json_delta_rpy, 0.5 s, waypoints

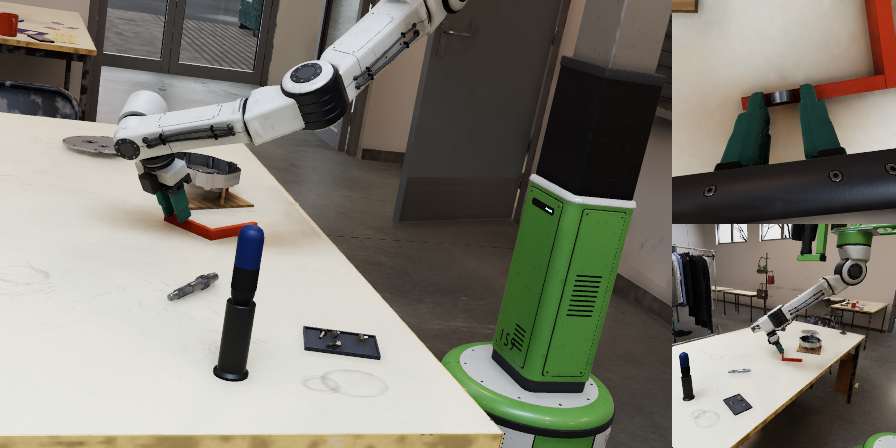R 744 -88 31, -41 -29 -86, -58 81 0, 28. Base. Camera 1056 1662 553, -33 -90 -27, -94 30 17

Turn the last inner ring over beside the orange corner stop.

{"arm": {"position": {"x": -11.5, "y": -8.8, "z": -0.1}, "rotation": {"roll": 21.6, "pitch": -27.4, "yaw": -5.5}}, "base": {"forward": -0.2, "left": 0.1, "turn_left": 0.0}}
